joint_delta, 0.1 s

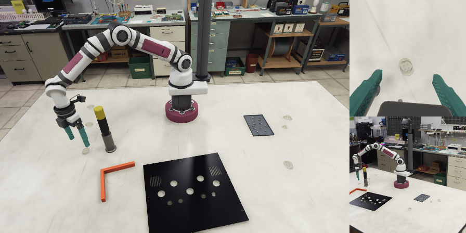R joints 59 51 73 -18 66 -47, 261 -429 80, 0 1 -100, -49 -87 -1, 80. Camera 883 -28 675, -78 -1 -62, 2 100 -3

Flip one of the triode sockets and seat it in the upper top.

R500504508504482507500
